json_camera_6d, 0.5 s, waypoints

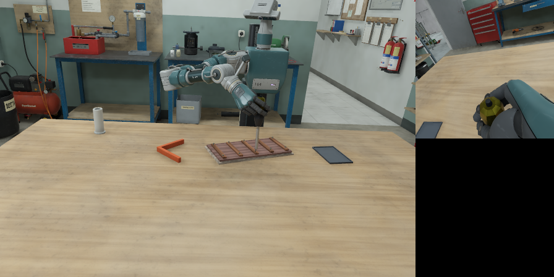R 215 -101 1155, 76 58 27, 0 42 -91, 0, tips 14 40 122, 26 47 122, 6 50 124, -10 44 55, -22 42 51. Base. Camera 527, 4 -92 -38
{"arm": {"position": [0.215, -0.101, 1.155], "rotation": [0.645, -0.693, -0.323, 0.000, 0.422, -0.906], "gripper": 0.000, "thumb": [0.014, 0.040, 0.122], "index": [0.026, 0.047, 0.122], "middle": [0.006, 0.050, 0.124], "ring": [-0.010, 0.044, 0.055], "little": [-0.022, 0.042, 0.051]}, "base": [0.000, 0.000, 0.000]}

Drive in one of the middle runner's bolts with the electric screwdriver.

{"arm": {"position": [0.215, -0.102, 1.154], "rotation": [0.647, -0.691, -0.322, 0.000, 0.422, -0.907], "gripper": 0.000, "thumb": [0.015, 0.069, 0.107], "index": [0.020, 0.036, 0.117], "middle": [0.004, 0.036, 0.115], "ring": [-0.010, 0.042, 0.057], "little": [-0.021, 0.041, 0.051]}, "base": [0.000, 0.000, 0.000]}
